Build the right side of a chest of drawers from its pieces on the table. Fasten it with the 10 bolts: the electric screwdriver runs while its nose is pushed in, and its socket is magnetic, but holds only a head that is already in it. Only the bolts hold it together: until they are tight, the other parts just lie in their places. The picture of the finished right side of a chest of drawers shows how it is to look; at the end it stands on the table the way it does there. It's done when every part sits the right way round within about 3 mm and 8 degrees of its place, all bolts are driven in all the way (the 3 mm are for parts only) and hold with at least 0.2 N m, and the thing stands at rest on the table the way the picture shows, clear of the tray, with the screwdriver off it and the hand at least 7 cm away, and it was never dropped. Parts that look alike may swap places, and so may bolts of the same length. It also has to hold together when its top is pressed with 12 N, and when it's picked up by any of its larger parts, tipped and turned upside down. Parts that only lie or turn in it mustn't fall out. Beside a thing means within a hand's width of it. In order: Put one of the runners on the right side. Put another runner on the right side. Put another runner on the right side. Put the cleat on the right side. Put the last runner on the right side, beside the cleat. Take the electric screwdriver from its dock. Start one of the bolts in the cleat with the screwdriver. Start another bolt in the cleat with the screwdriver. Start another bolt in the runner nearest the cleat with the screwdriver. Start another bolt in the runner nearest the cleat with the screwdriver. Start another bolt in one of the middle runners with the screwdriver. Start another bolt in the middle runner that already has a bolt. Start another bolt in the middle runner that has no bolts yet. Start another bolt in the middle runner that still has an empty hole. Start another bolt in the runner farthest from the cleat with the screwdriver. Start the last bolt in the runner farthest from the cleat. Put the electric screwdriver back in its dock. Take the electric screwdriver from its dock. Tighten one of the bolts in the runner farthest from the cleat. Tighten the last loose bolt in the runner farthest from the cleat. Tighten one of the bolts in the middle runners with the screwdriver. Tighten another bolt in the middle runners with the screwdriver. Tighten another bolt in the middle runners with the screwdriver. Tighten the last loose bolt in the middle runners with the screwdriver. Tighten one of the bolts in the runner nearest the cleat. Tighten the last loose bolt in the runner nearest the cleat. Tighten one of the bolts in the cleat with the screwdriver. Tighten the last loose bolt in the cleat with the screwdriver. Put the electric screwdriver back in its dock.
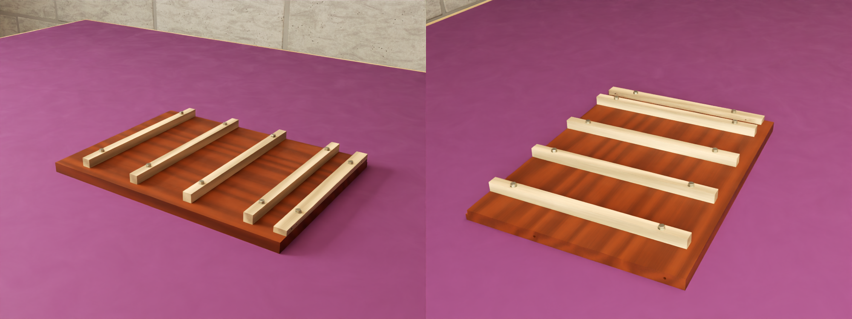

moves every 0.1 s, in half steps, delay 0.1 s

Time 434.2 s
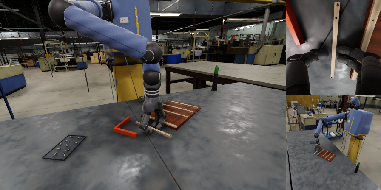C519 R507594391498600498566503575024t500476658i515522659m485522659e416457420

Rm500500501
hold
hold
R499498502
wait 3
R499498502
R497498497
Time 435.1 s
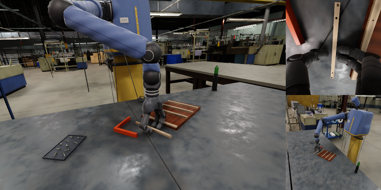C519 R507594391498600498566503575024t500476658i515522660m485522660e416457420

R494498494
R492496493m500501500
R492494493
R494492494
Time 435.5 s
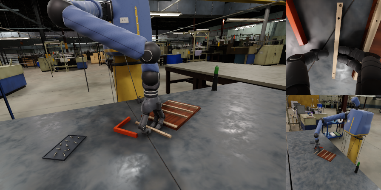C519 R505593390498600498566503575024t500476658i515522660m485523660e415457420

R494492494
R494492494m500499500
R493494495
hold
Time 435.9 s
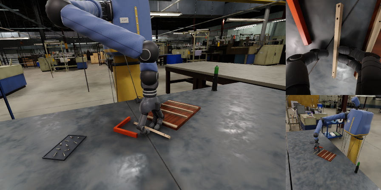C519 R504592388498600498566503575024t500476658i515522660m485523660e414456420

hold
hold
hold
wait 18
Rm500501500
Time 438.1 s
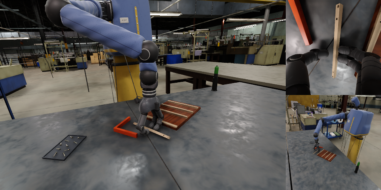C519 R504592388498600498566503575024t500476658i515522660m485522660e414456420

hold
hold
Rm500499500
Rm500499500
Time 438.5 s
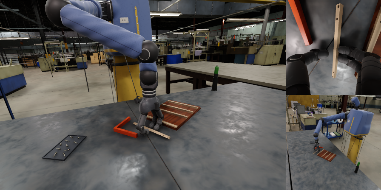C519 R503592388498600498566503575024t500476658i515522660m485523660e414456420

hold
hold
hold
hold
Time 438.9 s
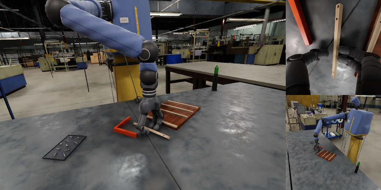C519 R504592388498600498566503575024t500476658i515522660m485522660e414456420

hold
hold
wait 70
R500496500
R499496497
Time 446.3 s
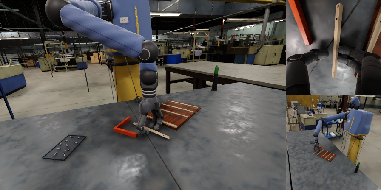C519 R504592388498600498566503575024t500476658i515522660m485522660e414456420

R497494497
R495494496
hold
hold
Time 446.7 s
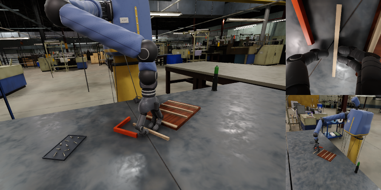C519 R503592387498600498566503575024t500476658i515522660m485522660e413455420

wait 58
R501500503
R504506506
R504508506
R500504500
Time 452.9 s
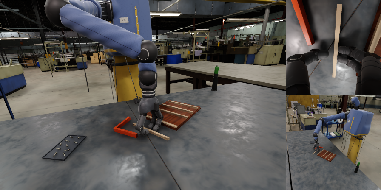C519 R503593387498600498566503575024t500476658i515522660m485522660e413456420

R496498494
R492494493
R492492493
R493492495
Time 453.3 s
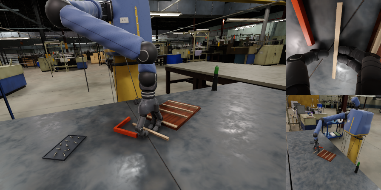C519 R502593386498600498566503575024t500476658i515522660m485522660e413456420

R493492495
R494492494
R496492494
hold
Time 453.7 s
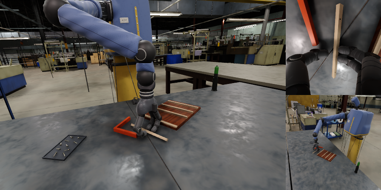C519 R500592384498600498566503575024t500476658i515522660m485522660e412455420

hold
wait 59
R501498503
R502502505
R504506506
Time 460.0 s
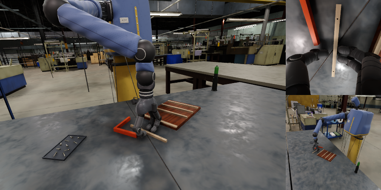C519 R500592384498600498566503575024t500476658i515522660m485522660e412455420

R506508506
R504506506
R502502505
Ri500501501m500501501
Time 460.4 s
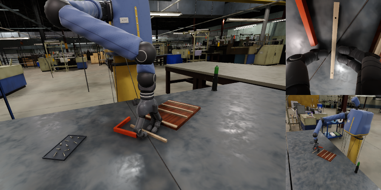C519 R501594385498600498566503575023t500476658i515522659m485521659e413456420

Rt500505501i500496501m500496501
hold
Rt500505500i500496500m500496500
Rt500504499i500495500m500495500
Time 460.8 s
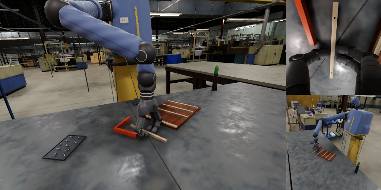C519 R501594385499600498566503575016t500480659i515519660m485518660e413457420

Ri500495500m500495500
Rt500503500
Rt500500499i500499500m500499500
Rt500506496i500496498m500496498
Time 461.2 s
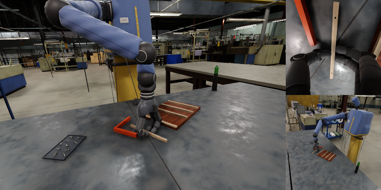C519 R501594385498600498566503575009t500483659i515514660m485514660e413457420

Rt500511493i500492495m500492495
Ri500492496
Rt500509496i500492497m500492497
Rt500508497
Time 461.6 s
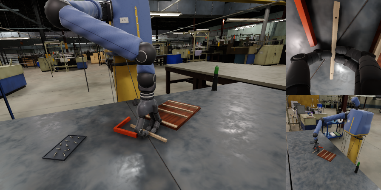C519 R501594385498600498566503575006t500485657i515513659m485513659e413457420

Rt500507497i500493498m500493498
Rt500506497i500494498m500494498
Ri500495498m500495498
Rt500504498i500496498m500496498
hold
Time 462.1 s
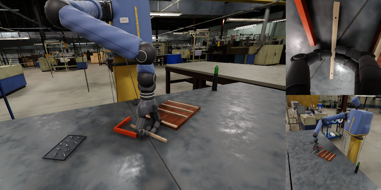C519 R501594385498600498566503575006t500485657i515513659m485513659e413457420

Rt500503499i500497499m500497499
hold
hold
hold
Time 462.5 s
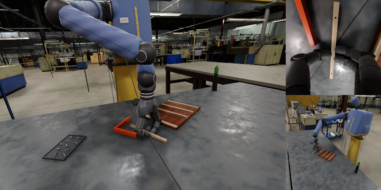C519 R501594385498600498566503575007t500484658i515513659m485513659e413457420

hold
Ri500498499
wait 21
Rt500503498m500498499
hold
R499496502t500502499
R499494502i500499500
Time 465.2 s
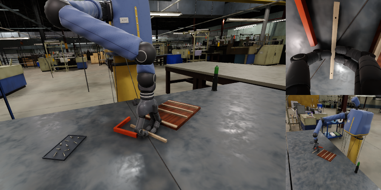C519 R501594385498600498566503575007t500484658i515513659m485513659e412457420

R501492503
R503484503m500499500
R502476505
R507460511
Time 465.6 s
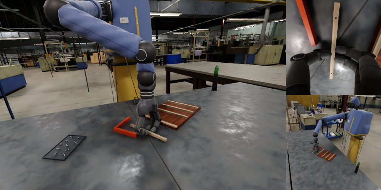C519 R501591385498600498566503575008t500484658i515514660m485514660e412455420

R514448520t500503499i500498499m500497499e500474494
R532446541503500499500
R548454562505502498500
R558466574505502498500
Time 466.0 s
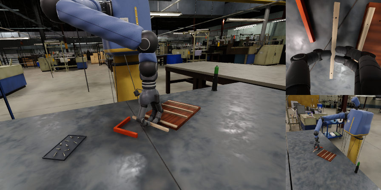C519 R507581393500600499566501575007t500484658i515514660m485513660e412451418

R561478577503500497500m500498499
R558492576503500497500e535510502
R551504570
R543516558503500499500
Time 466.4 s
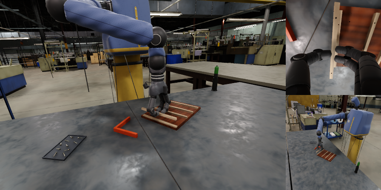C519 R517579406501600500567499574007t500484658i515514660m485513660e416451419

R532526546503500499500
R520530528
R510532514
R504524506
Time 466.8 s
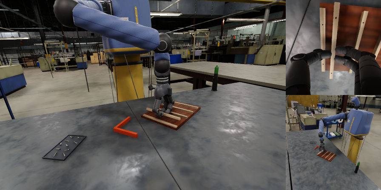C519 R523586414502600502567498574007t500484658i515514660m485513660e423457420

R504516501
hold
R501500503
hold
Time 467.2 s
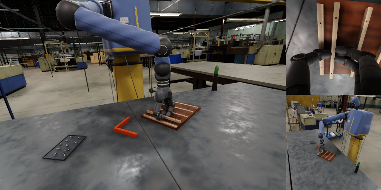C519 R523588414502600502567497575007t500484658i515514660m485513660e423459421

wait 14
Ri500497499
hold
hold
hold
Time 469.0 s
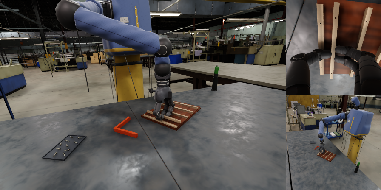C519 R523588414502600502567497575007t500484658i515514660m485513660e423459421

hold
Ri500498499
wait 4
R501498503
R501500503
R501502503
R501502503
R501504503
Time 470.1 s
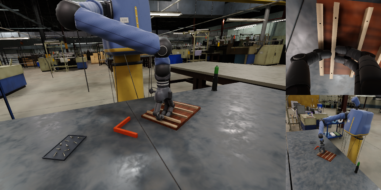C519 R523589414502600502567497575007t500484658i515514660m485513660e423459421

R501504503
R501504503500498500500
R502504501
R501504503m500498500
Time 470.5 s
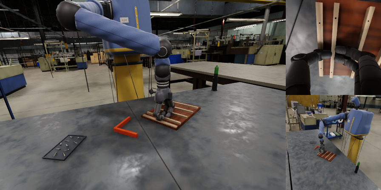C519 R523590414502600502566497575005t500485658i515513659m485512659e423460421

R501504503
R501498503
hold
hold
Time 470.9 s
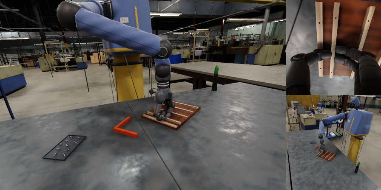C519 R523590414502600502566498575005t500485658i515513659m485512660e424460421

hold
Ri500498500
hold
Rt500503499
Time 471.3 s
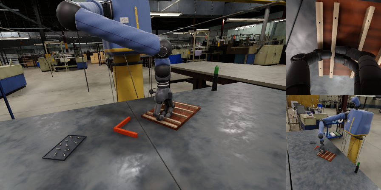C519 R523590414502600502566497575004t500485658i515512659m485512659e423460421

hold
hold
hold
hold
hold
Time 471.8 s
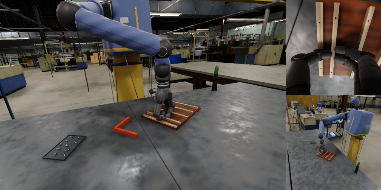C519 R523590414502600502566497575004t500485658i515512659m485512659e423460421

hold
hold
hold
hold
hold
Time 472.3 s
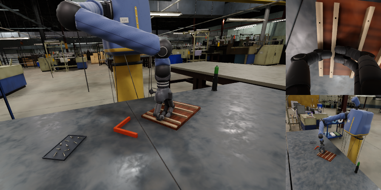C519 R523590414502600502566497575004t500485658i515512659m485512659e423460421

Rm500498500
hold
hold
hold
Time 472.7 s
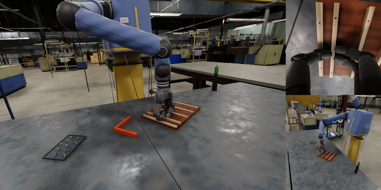C519 R524590414502600502566497575004t500485658i515512659m485512660e423460421

hold
Rm500498499
hold
hold
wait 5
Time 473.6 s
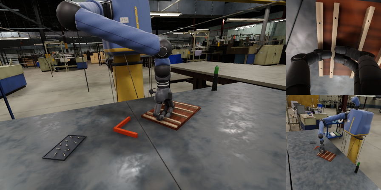C519 R523590414502600502566497575004t500485658i515512659m485512659e423460421

Rt500501500i500501500m500501500
Rt500499500i500502500m500502500
Rt500496500i500505500m500505500
Rt500495500i500505500m500505500
hold
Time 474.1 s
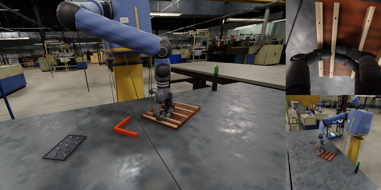C519 R524590414502600502566497575011t500483657i515516659m485516659e424460421

hold
Rt500498501
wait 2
R501496503t500499501
R501494503t500498502
R501492503
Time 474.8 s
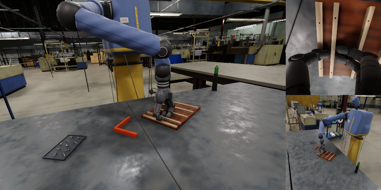C519 R524590414502600502566497575015t500480658i515518660m485518659e424460421

R501492503
Rt500501500
Rm500501501
hold
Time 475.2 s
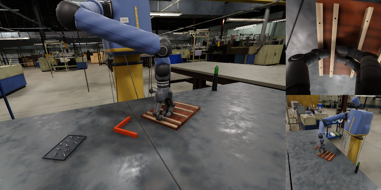C519 R524589414502600502566497575016t500480659i515519660m485518660e423459421

hold
Ri500501501
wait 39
R499494502
R499488502
R499474502
R502460501
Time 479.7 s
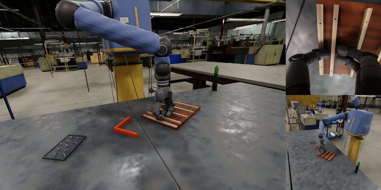C519 R523588414502600502566497575016t500480659i515519660m485518660e423459421

R502444501
R502432501
R500432500
R499440502
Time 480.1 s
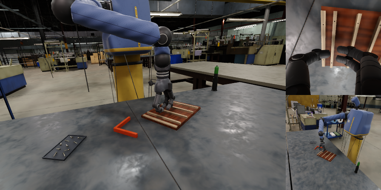C519 R524576414502600501566497575016t500480659i515519660m485518660e421453419

R499456502501500503500
R501470503
R503486503
hold
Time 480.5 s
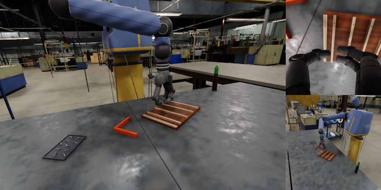C519 R523568414502600502566498575016t500480659i515519660m485518660e420448418

hold
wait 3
Rt500496503i500504503m500504503
Rt500480515i500520514m500520514
R501496503t500455521i500546520m500547520
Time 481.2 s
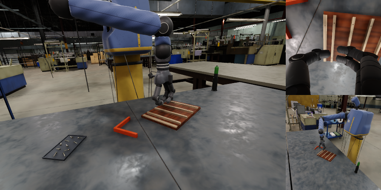C519 R523568414501600502566497575017t500479659i515519661m485519661e420448418

Rt500443515i500561514m500562514
Rt500453504i500546504m500546504
Rt500470497i500523498
Rt500486496i500512497m500511497
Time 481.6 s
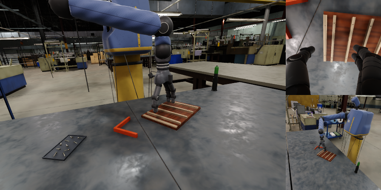C519 R523568414501600502566497575134t500422680i515579681m485579681e420448418

hold
Rt500498499m500505499
hold
hold
